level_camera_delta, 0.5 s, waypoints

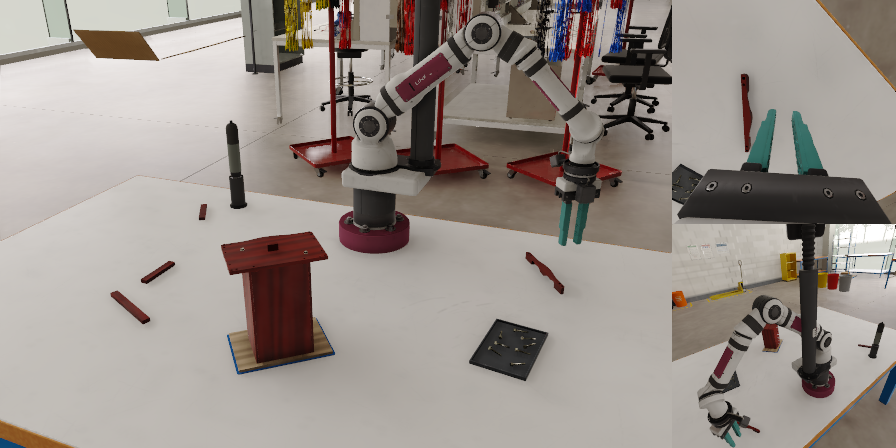R 493 585 1199, 0 100 0, 99 0 17, 23. Camera 649, -1 41 91, 100 2 0

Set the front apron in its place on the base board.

R430530522500500500500
